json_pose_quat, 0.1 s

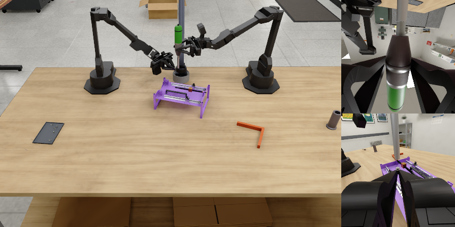R 158 -44 166, 67 72 -20, 73 -68 -1, 2. L 183 -28 302, 24 -97 5, 97 24 0, 36. Camera 1519 -42 956, -78 -1 -63, -1 100 -1
{"right": {"position": [0.158, -0.044, 0.166], "rotation": [0.255, -0.711, -0.305, -0.580], "gripper": 0.002}, "left": {"position": [0.183, -0.028, 0.302], "rotation": [0.570, 0.424, 0.545, -0.445], "gripper": 0.036}}

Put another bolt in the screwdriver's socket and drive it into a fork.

{"right": {"position": [0.170, -0.032, 0.166], "rotation": [0.254, -0.710, -0.306, -0.581], "gripper": 0.000}, "left": {"gripper": 0.026}}
